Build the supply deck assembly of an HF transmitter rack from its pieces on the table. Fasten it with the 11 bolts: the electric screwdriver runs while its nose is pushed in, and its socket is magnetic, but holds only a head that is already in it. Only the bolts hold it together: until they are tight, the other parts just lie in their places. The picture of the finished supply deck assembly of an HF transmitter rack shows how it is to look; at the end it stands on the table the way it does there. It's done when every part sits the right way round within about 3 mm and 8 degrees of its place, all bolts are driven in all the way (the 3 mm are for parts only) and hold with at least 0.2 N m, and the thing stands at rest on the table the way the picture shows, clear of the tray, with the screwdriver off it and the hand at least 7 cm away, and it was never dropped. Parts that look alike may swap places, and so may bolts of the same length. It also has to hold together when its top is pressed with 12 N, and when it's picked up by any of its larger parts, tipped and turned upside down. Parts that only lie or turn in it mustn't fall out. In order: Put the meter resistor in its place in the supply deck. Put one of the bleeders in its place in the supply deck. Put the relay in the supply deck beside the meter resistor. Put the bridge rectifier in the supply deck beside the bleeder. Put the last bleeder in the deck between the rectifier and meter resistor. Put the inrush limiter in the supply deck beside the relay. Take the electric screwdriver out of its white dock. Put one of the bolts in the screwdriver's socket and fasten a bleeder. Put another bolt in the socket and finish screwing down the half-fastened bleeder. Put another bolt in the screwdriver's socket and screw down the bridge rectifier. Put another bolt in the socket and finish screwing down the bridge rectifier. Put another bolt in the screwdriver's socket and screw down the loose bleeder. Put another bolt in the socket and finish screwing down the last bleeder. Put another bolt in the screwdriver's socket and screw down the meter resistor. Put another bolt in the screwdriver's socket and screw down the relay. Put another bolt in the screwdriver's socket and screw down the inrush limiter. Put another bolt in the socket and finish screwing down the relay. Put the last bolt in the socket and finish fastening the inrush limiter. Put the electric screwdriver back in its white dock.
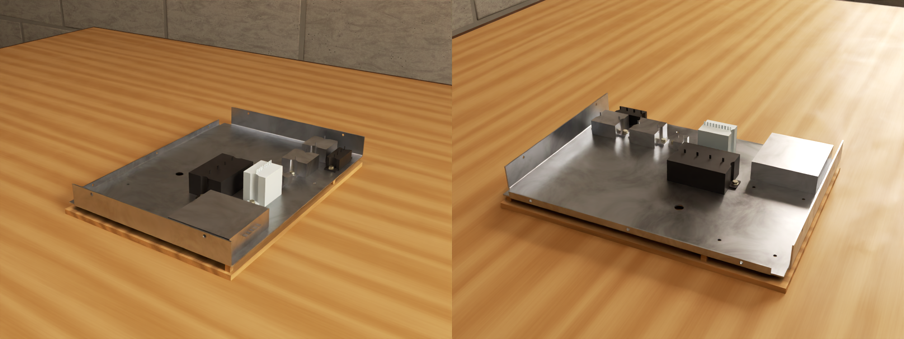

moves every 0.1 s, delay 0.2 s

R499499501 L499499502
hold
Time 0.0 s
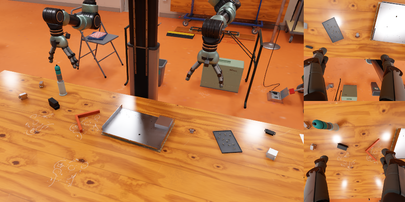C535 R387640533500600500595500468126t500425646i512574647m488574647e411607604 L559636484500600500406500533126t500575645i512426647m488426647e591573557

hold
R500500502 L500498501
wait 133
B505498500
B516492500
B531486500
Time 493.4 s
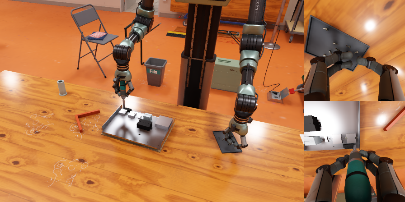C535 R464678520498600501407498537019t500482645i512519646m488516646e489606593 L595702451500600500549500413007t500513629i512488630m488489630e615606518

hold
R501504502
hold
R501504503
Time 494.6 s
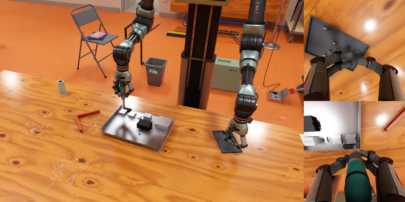C535 R464678519498600501407498537019t500482645i512519646m488516646e489606593 L595702451500600500549500413007t500513629i512488630m488489630e615606518

hold
R500505502
hold
hold
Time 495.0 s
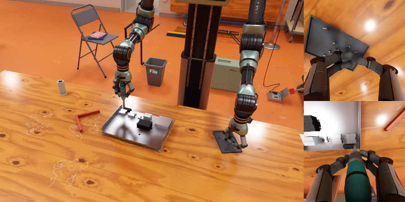C535 R464679519498600501407498537019t500482645i512519646m488516646e489606593 L595702451500600501549500413007t500513629i512488630m488489630e615606518

hold
hold
hold
hold
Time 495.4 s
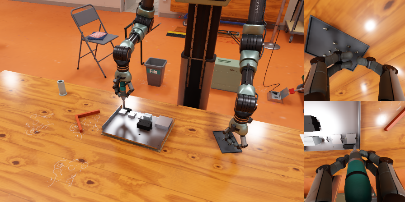C535 R464679519498600501407498537019t500482645i512519646m488516646e489606593 L595702451500600500549500413007t500513629i512488630m488489630e615606518

hold
hold
R501505502
hold
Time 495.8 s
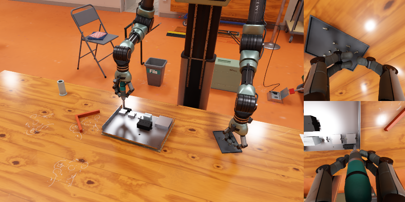C535 R464679519498600501407498537019t500482645i512519646m488517646e489606593 L595702451500600500549500413007t500513629i512488630m488489630e615606518

Ri500477491
hold
hold
hold
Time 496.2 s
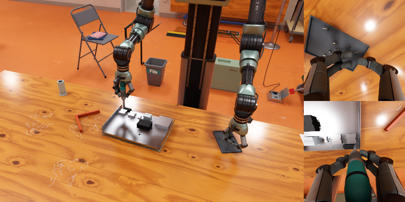C535 R464679519498600501407498537019t500482645i512520646m488517646e489606593 L595702451500600500549500413007t500513629i512488630m488489630e615606518

hold
hold
hold
hold
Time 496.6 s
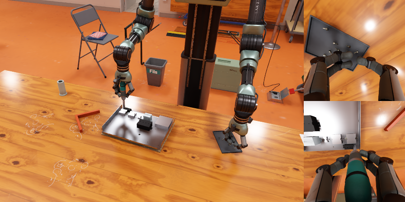C535 R464679519498600501407498537019t500482645i512520646m488517646e489606593 L595702451500600500549500413007t500513629i512488630m488489630e615606518

hold
R500503502
R500500502
R500498502
